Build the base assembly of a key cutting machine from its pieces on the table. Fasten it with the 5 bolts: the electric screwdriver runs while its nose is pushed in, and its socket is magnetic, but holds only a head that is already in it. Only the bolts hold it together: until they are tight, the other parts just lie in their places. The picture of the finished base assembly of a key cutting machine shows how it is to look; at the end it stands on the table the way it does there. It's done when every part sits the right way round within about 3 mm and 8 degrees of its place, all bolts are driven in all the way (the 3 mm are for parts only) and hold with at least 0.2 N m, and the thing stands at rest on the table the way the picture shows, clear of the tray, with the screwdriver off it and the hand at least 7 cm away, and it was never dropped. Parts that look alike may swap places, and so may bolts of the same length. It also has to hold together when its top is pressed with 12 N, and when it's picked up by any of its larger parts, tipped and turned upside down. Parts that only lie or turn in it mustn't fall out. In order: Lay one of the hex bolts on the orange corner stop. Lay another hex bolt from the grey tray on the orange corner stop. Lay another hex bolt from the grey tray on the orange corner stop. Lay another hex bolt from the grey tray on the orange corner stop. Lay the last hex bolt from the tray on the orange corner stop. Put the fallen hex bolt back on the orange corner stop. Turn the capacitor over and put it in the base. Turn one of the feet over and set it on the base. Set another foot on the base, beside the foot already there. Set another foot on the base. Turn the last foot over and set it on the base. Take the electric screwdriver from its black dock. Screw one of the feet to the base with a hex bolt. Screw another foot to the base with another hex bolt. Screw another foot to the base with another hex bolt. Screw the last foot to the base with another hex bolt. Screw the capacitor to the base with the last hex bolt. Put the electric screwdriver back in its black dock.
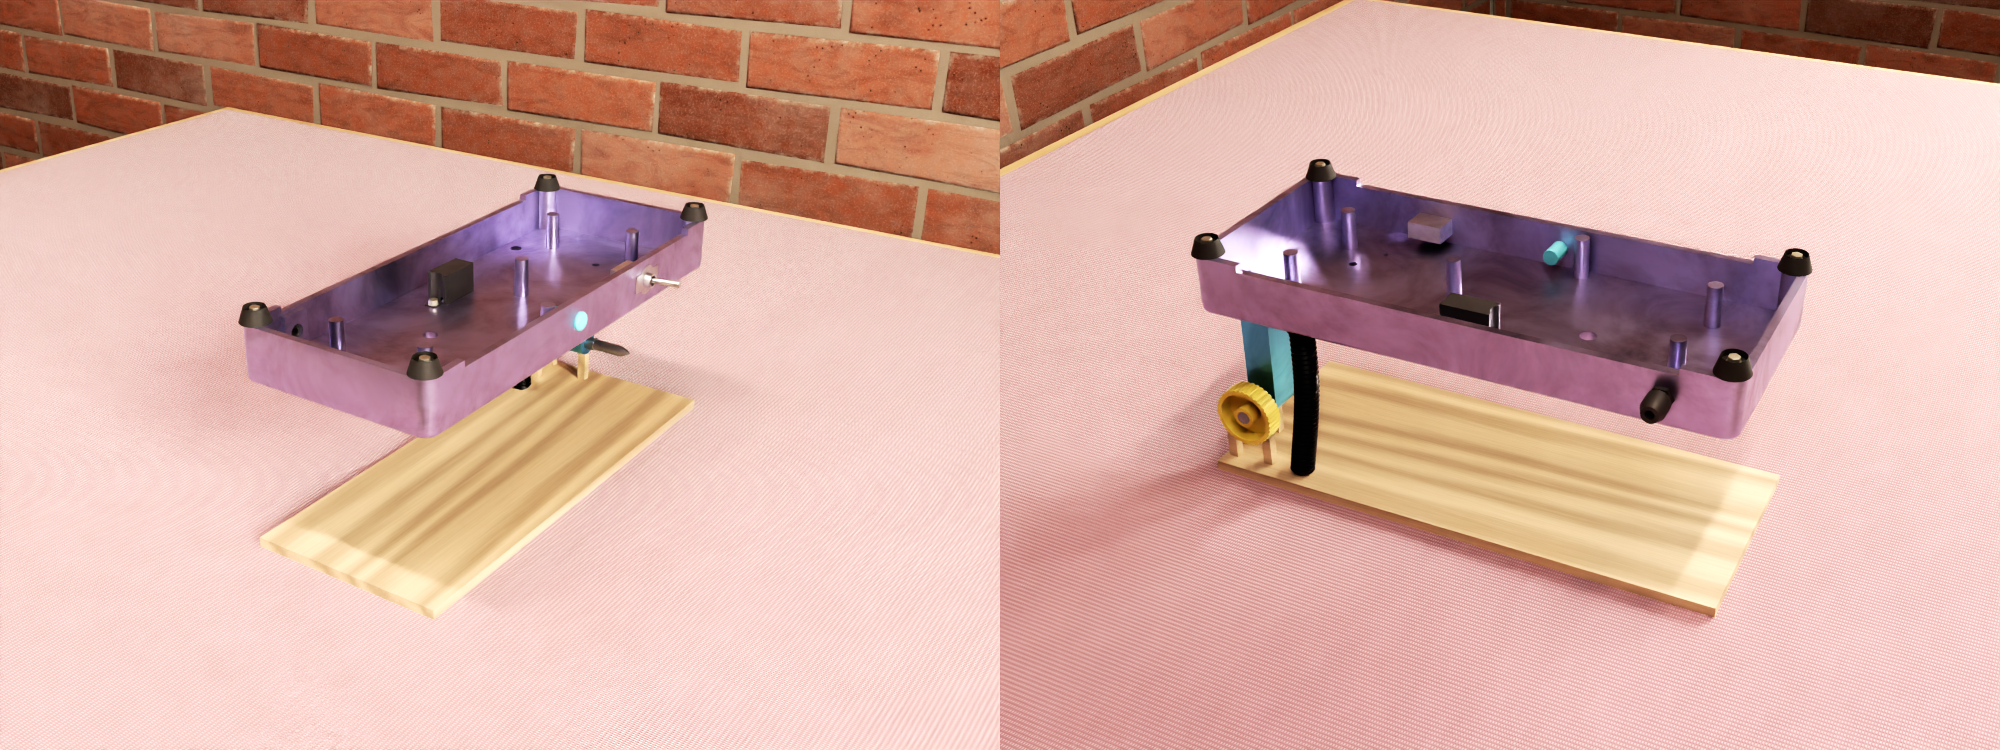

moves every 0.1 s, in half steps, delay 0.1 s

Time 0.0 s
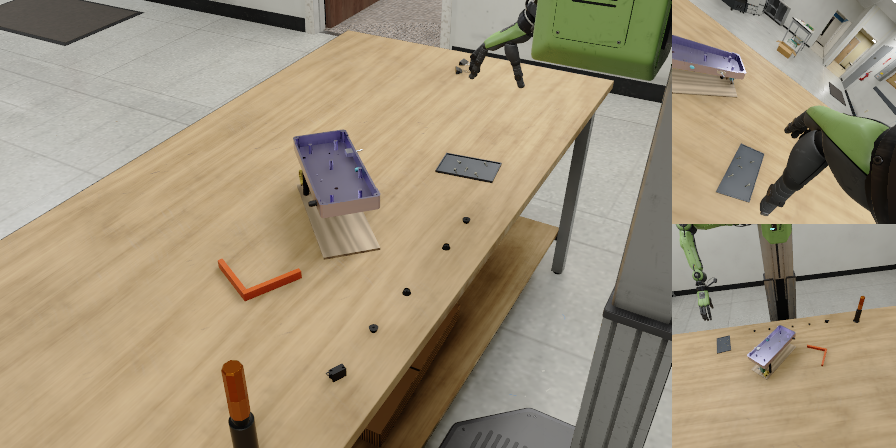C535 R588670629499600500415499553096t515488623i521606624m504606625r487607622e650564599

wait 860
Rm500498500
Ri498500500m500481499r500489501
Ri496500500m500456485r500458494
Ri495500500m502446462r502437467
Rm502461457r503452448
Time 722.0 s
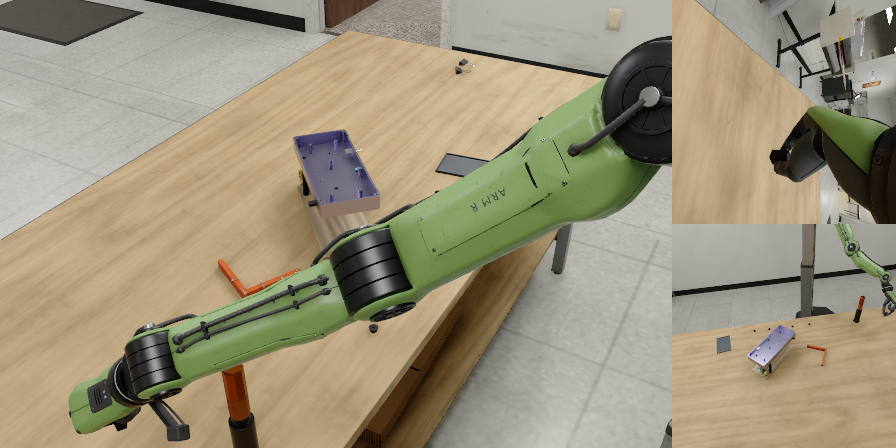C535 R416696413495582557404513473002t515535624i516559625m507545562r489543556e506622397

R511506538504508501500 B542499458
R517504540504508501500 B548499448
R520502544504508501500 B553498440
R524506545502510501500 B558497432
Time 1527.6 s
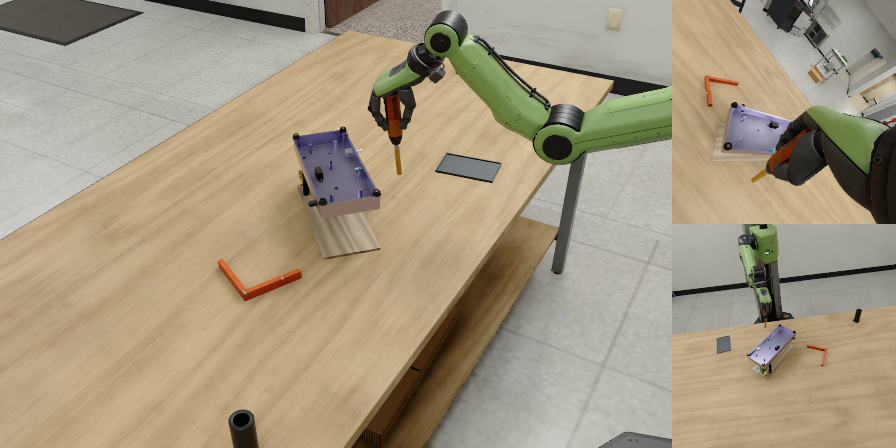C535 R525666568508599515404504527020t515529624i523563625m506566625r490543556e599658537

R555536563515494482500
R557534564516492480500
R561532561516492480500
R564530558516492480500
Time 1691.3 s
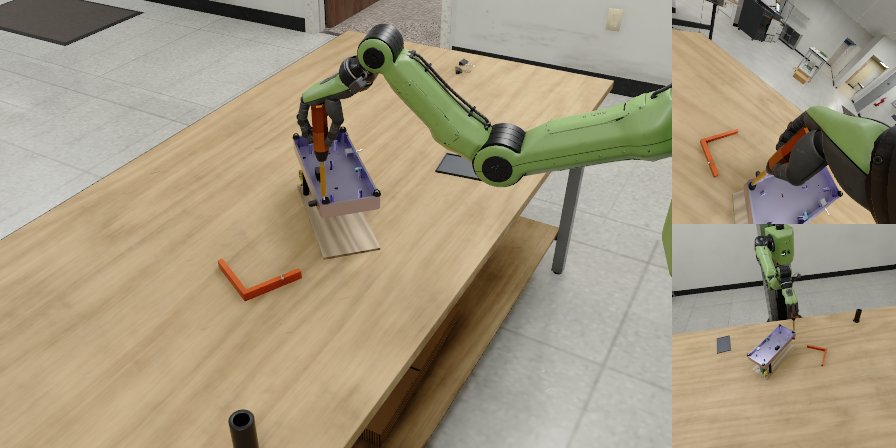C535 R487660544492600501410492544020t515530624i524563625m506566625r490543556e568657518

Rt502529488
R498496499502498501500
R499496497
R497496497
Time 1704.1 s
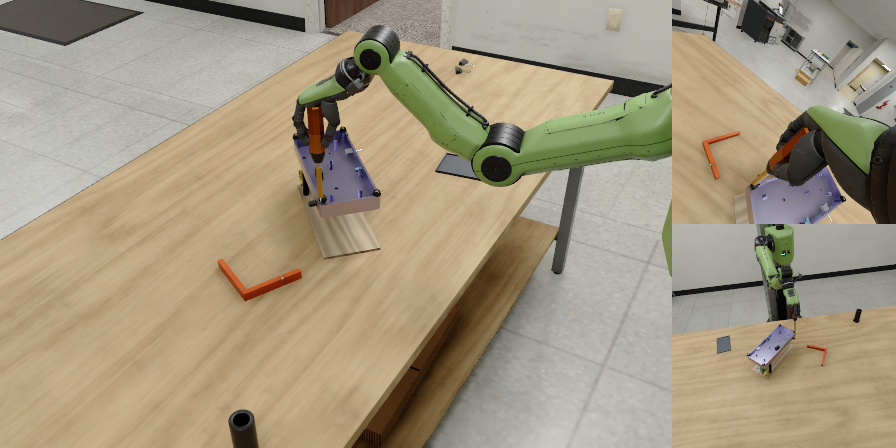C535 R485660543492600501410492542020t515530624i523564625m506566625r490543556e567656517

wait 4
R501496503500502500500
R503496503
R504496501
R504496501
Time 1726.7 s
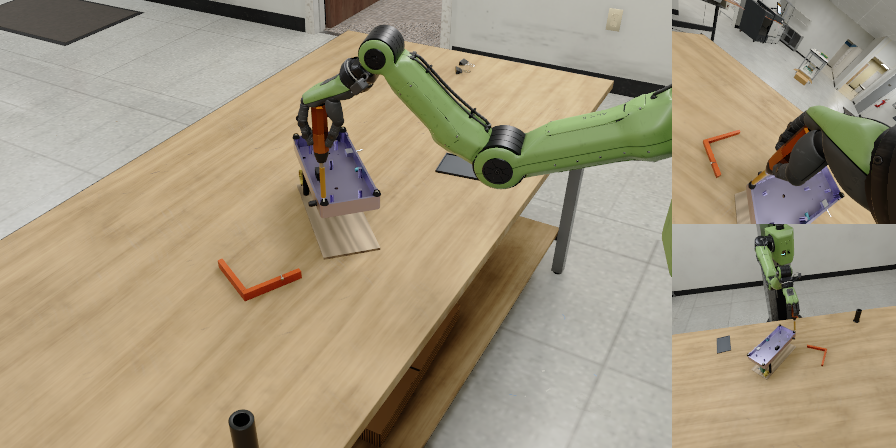C535 R487659542492600501410492543020t515530624i525563625m507567625r490543556e568657517

hold
hold
hold
hold
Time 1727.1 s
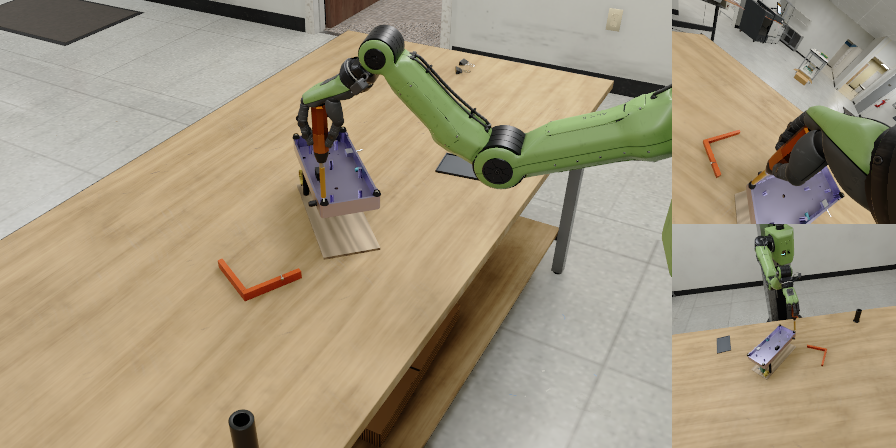C535 R487659542492600501410492543020t515530624i525563625m507567625r490543556e568657517

hold
Ri497489496
hold
hold
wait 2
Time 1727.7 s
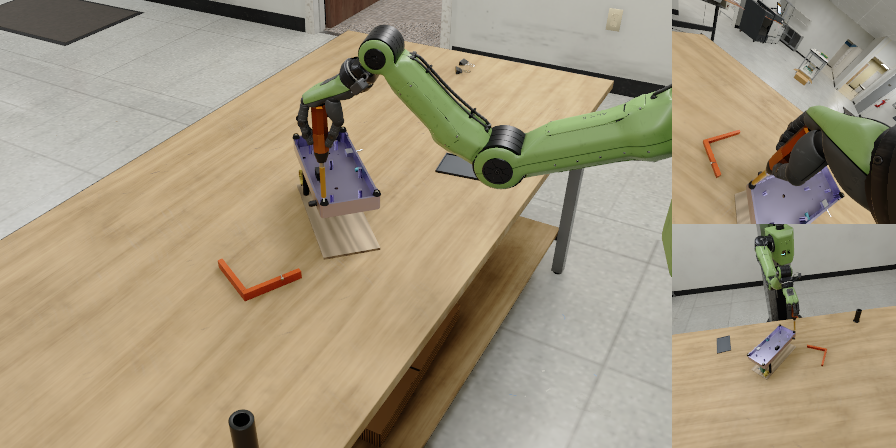C535 R487659542492600501410492543020t515530624i523564625m507567625r490543556e568657517

hold
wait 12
Rt502530488
hold
hold
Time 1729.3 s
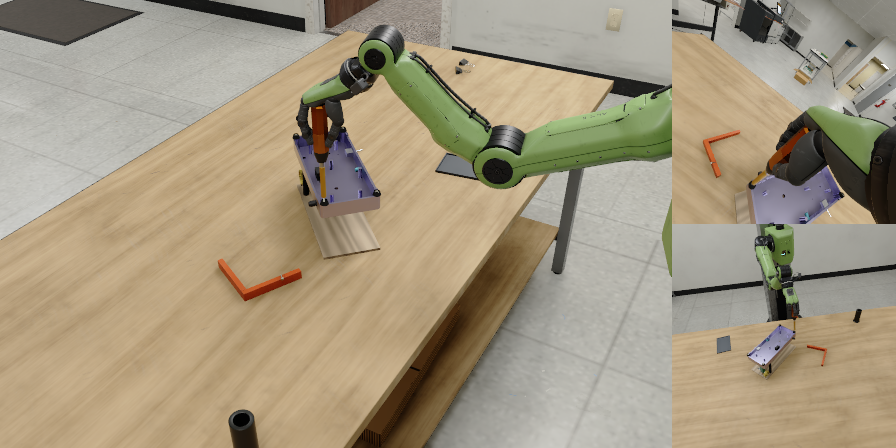C535 R487659542492600501410492543020t515530624i523563625m507567625r490543556e568657517

hold
hold
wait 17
Ri499489497
hold
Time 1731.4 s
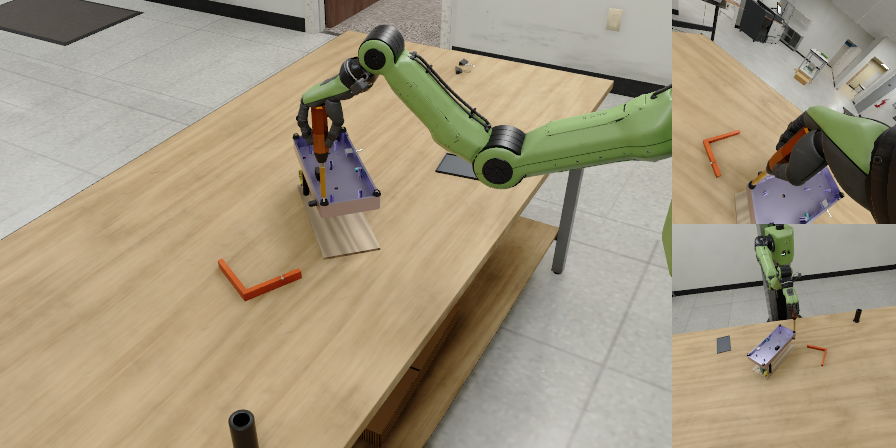C535 R487659542492600501410492543020t515530624i523563625m507567625r490543556e568657517

hold
Ri498490496
hold
hold
Ri498490497
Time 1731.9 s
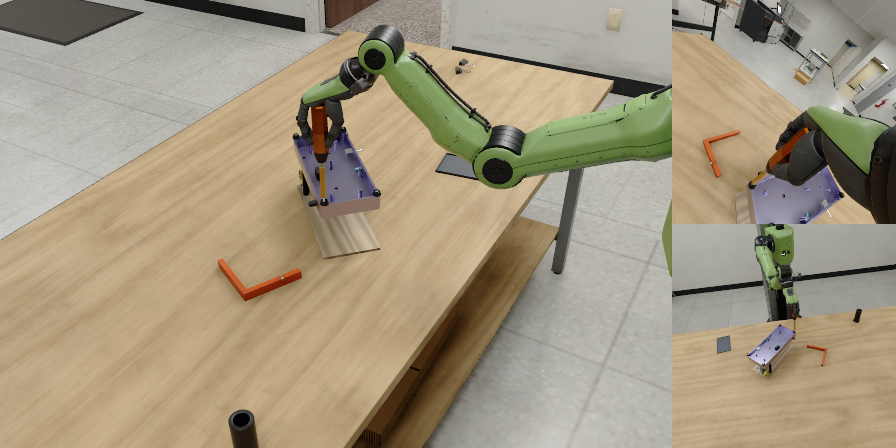C535 R487659542492600501410492543020t515530624i524563625m507567625r490543556e568657517

hold
hold
hold
hold
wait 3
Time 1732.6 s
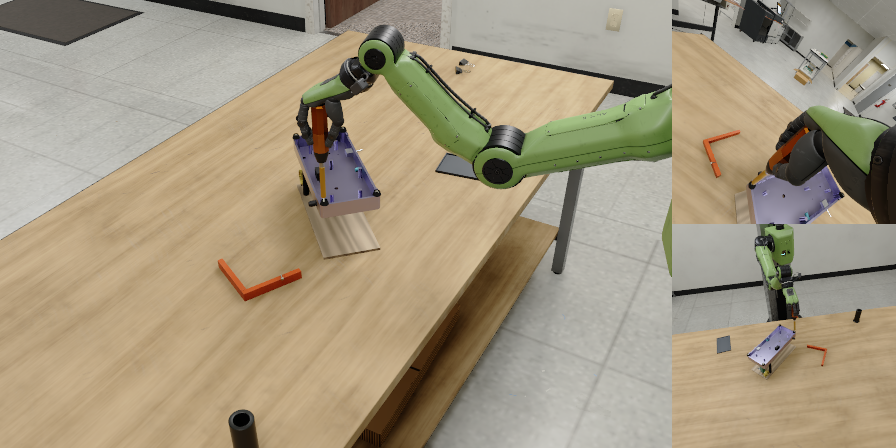C535 R487659542492600501410492543020t515530624i524563625m507567625r490543556e568657517

hold
hold
hold
hold
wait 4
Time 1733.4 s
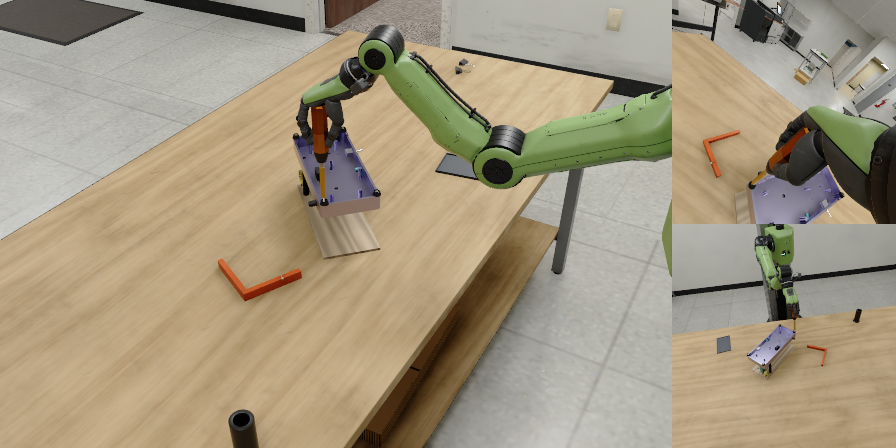C535 R487659542492600501410492543020t515530624i524563625m507567625r490543556e568657517

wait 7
Rt503529488
hold
hold
hold
hold
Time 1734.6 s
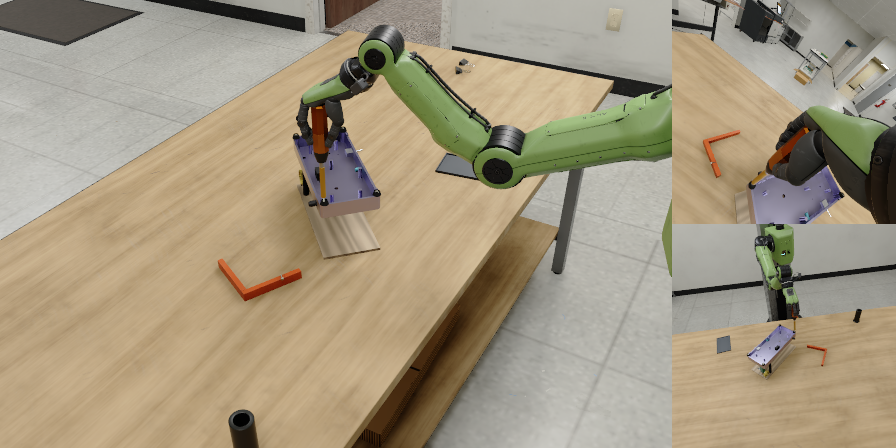C535 R487659542492600501410492543020t515530624i524563625m507567625r490543556e568657517

hold
hold
hold
hold
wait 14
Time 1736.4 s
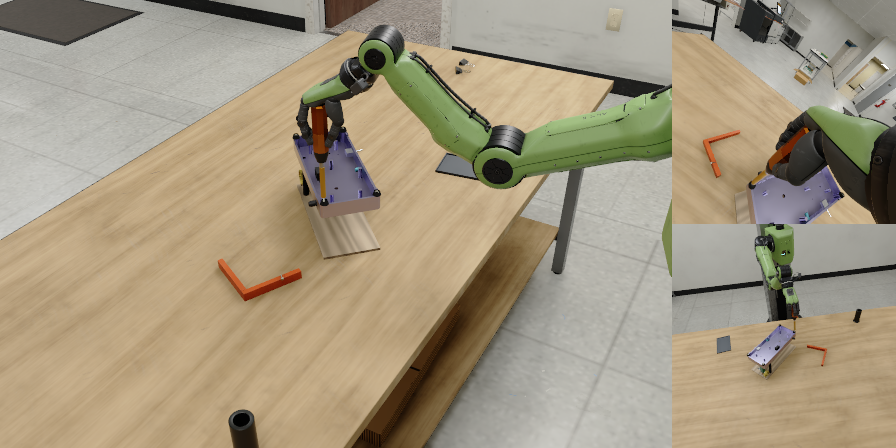C535 R487659542492600501410492543020t516530624i524563625m507567625r490543556e568657517

hold
hold
hold
hold
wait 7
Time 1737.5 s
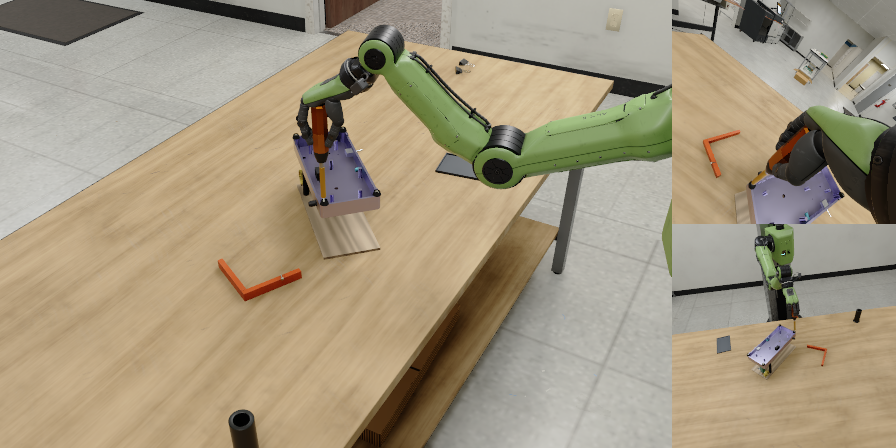C535 R487659542492600501410492543020t516530624i524563625m507567625r490543556e568657517

hold
hold
hold
hold
hold
hold
hold
hold
hold
Rt502529488
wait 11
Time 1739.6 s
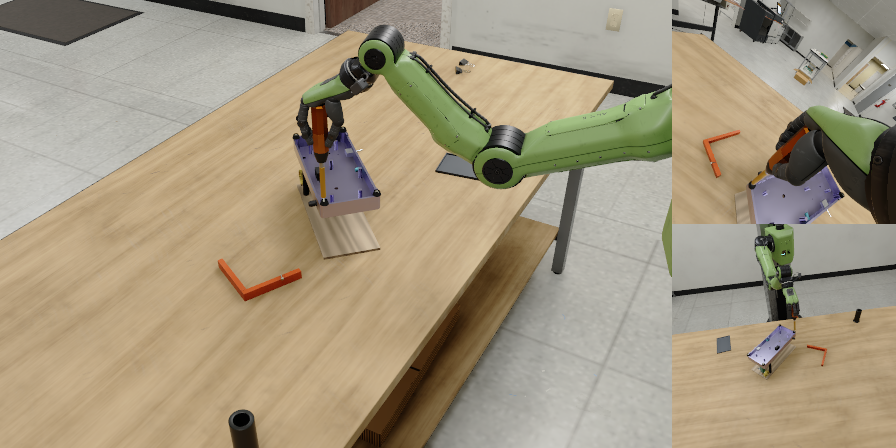C535 R487659542492600501410492543020t515530624i524563625m507567625r490543556e568657517

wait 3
R500498500
R499496502
R500496504
hold
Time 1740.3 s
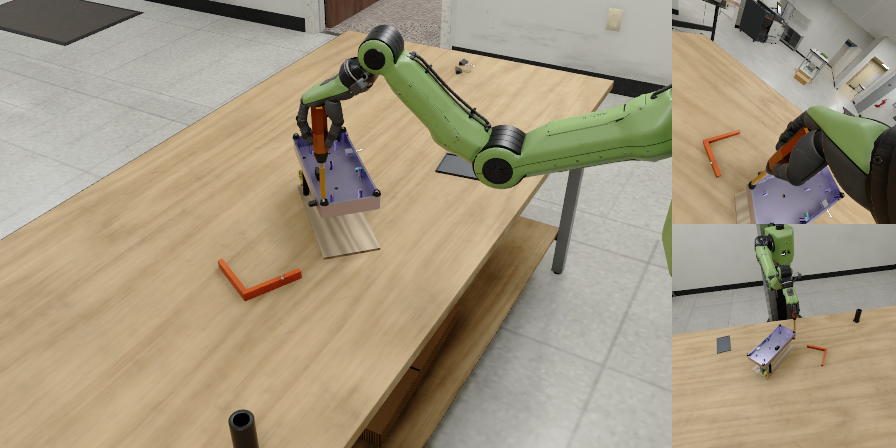C535 R487659542492600501410492543020t515530624i524563625m507567625r490543556e568657517

R501496503
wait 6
Rt502528489i498490497m499483492
Rt501526490i498491497
Rt501524491i498492498m499485493
Rt501523492i498493498
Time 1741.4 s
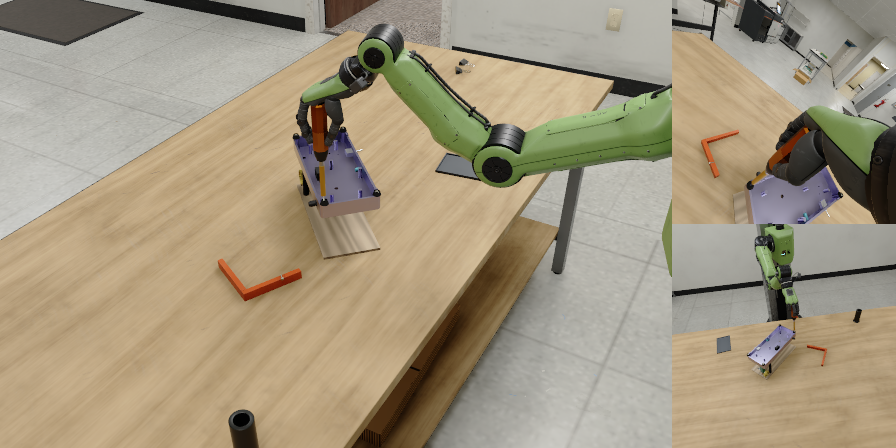C535 R487659543492600501410492543020t515530624i524564625m507567625r490543556e568657518

Ri499493498m499486494
Rt501522493
hold
Rt501521493
